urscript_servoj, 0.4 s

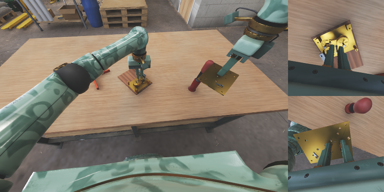R joints 130 70 -102 120 -116 121 -29, 417 -325 262, 0 0 -100, 61 -79 0, 25. L joints 86 -4 -72 52 107 -119 -86, 582 -17 92, -4 2 -100, -1 100 2, 10. Torso joints 248. Base. Camera 175 -7 508, 54 -5 -84, -9 -100 0
servoj([2.2715, 1.2216, -1.7826, 2.1004, -2.0207, 2.1095, -0.4987]) # right
rq_move(196) # right
servoj([1.4959, -0.0729, -1.2560, 0.9054, 1.8675, -2.0854, -1.5004]) # left
rq_move(231) # left
set_torso([0.248])
set_base([0.000, 0.000, 0.0000])

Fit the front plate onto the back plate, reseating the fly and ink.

servoj([2.2732, 1.2230, -1.7814, 2.0967, -2.0169, 2.1122, -0.5043]) # right
rq_move(255) # right
servoj([1.5021, -0.1680, -1.2395, 0.7577, 1.8009, -2.0366, -1.6734]) # left
